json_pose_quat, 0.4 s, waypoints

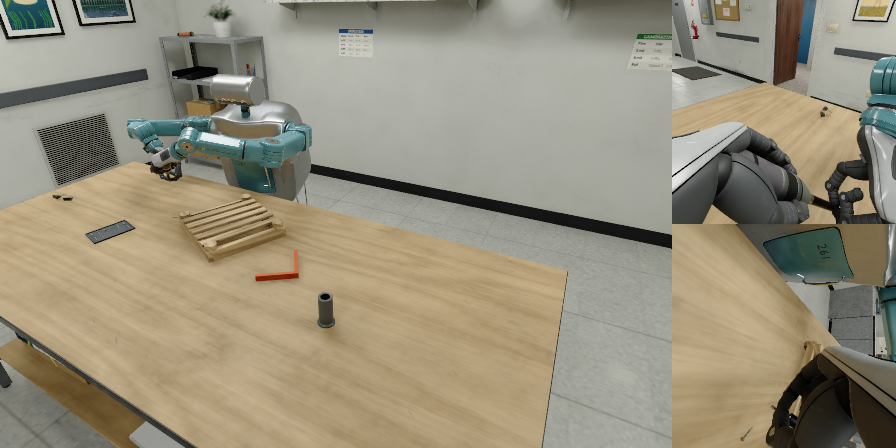R 481 -198 114, 56 18 -81, -53 82 -19, 0, tips 18 39 106, 19 51 108, 7 45 63. L 535 -146 198, -54 -44 -72, -69 72 8, 25, tips 16 -26 124, 24 -65 124, 6 -66 123. Base. Camera 1680 975 761, -82 -31 -49, -34 94 -2
{"right": {"position": [0.481, -0.198, 0.114], "rotation": [0.309, -0.297, 0.903, -0.004], "gripper": 0.000, "thumb": [0.018, 0.039, 0.106], "index": [0.019, 0.051, 0.108], "middle": [0.007, 0.045, 0.063]}, "left": {"position": [0.535, -0.146, 0.198], "rotation": [0.359, 0.360, -0.854, 0.107], "gripper": 0.025, "thumb": [0.016, -0.026, 0.124], "index": [0.024, -0.065, 0.124], "middle": [0.006, -0.066, 0.123]}, "base": [0.000, 0.000, 0.000]}

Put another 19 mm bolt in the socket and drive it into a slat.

{"right": {"thumb": [0.019, 0.043, 0.103], "index": [0.020, 0.048, 0.106]}, "left": {"position": [0.533, -0.148, 0.200], "rotation": [0.302, 0.136, -0.924, 0.189], "gripper": 0.010, "thumb": [0.019, -0.059, 0.111], "index": [0.022, -0.051, 0.119], "middle": [0.006, -0.052, 0.116]}}
